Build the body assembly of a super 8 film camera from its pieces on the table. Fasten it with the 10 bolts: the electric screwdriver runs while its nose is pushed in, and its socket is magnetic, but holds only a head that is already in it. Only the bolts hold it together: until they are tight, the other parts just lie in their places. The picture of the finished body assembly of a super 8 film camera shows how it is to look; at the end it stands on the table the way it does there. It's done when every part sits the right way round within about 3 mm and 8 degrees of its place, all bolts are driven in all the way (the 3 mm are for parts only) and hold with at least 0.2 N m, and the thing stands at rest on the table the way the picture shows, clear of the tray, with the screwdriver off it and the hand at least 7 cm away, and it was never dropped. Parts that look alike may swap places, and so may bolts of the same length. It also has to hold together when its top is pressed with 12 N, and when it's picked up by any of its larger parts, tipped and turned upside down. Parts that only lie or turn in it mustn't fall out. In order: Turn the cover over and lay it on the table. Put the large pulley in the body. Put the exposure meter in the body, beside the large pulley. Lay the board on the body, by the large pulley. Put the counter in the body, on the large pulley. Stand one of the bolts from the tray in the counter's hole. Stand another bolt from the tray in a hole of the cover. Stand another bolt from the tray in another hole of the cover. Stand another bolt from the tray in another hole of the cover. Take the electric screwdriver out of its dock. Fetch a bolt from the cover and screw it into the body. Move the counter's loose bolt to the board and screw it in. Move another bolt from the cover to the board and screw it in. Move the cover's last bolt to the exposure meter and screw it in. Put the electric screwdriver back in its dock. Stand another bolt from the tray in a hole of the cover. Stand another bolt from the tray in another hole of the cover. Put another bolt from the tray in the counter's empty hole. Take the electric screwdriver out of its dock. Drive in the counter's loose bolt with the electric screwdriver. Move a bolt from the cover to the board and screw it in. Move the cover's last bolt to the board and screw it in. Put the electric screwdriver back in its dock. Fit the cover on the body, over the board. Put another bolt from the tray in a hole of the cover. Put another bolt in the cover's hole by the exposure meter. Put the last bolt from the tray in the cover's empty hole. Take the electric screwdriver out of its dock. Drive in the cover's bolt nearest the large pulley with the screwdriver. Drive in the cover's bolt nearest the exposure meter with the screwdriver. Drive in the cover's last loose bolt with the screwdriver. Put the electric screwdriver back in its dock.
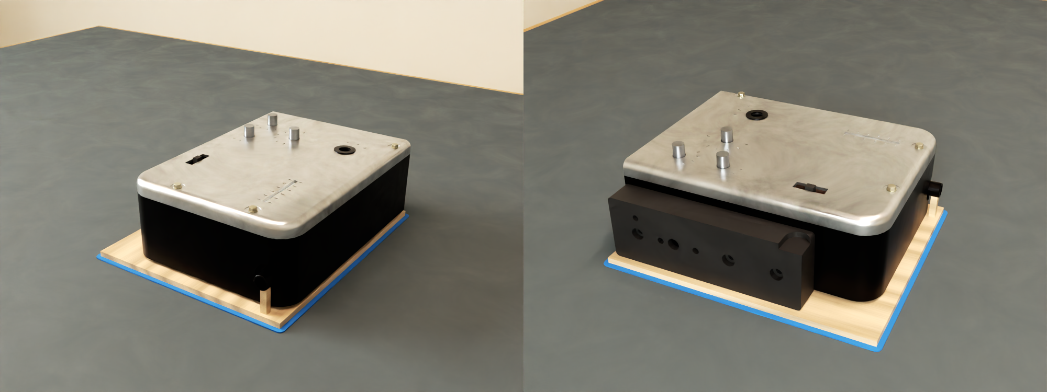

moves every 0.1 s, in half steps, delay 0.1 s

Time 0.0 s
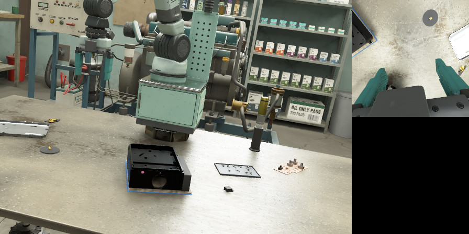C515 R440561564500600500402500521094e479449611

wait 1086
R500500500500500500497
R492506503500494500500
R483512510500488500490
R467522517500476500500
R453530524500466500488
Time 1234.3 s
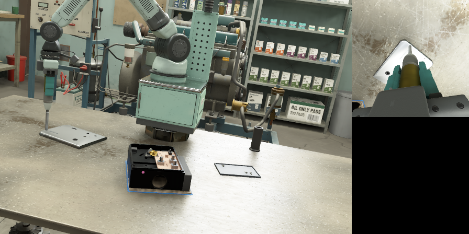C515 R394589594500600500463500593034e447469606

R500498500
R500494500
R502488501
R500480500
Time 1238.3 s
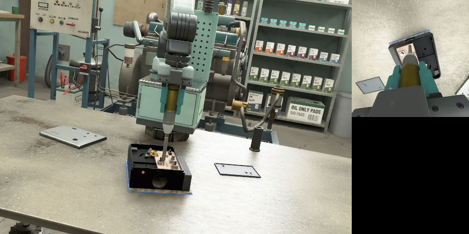C515 R509568501500600500400500498034e504470572

hold
R503500499
hold
R500498500
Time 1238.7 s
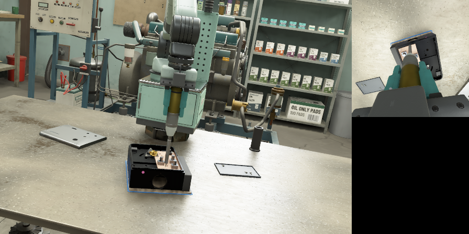C515 R510569501500600500400500497034e504470572

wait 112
R499500502
R498502506
R499504508
R499506508
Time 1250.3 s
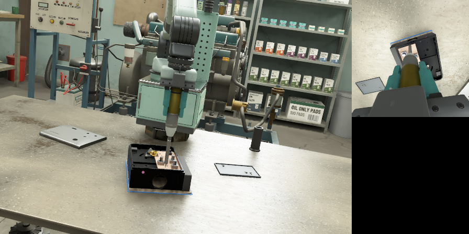C515 R509569501500600500400500497034e504470572

R500506506
R500506506
R500504504
R499504502
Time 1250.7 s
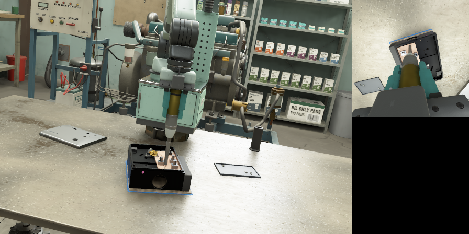C515 R509571503500600500400500497034e504470572

R500504500
R500504500
R500504500
R500506500
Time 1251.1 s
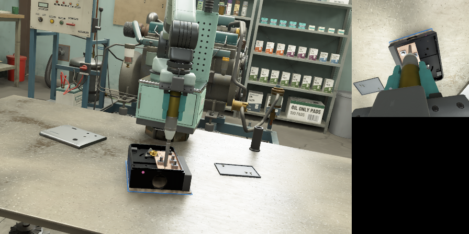C515 R509572503500600500400500497034e504470572

R500504500
R500502500
hold
R500502500
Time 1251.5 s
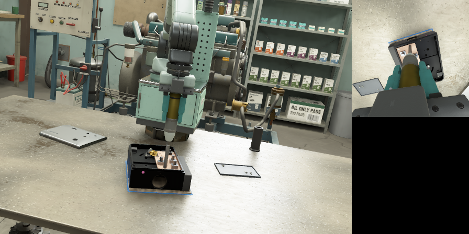C515 R509574503500600500400500497034e504470571

R500502500
R500498500
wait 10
R499500502
R499502502
R499504502
R501506503
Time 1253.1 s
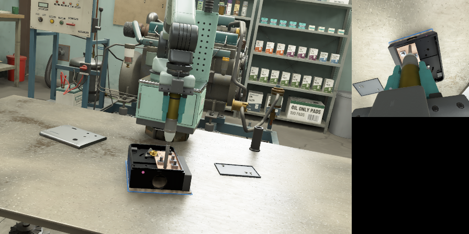C515 R509574503500600500400500497034e504470572

hold
R501506503
R501506503
R501508503
hold
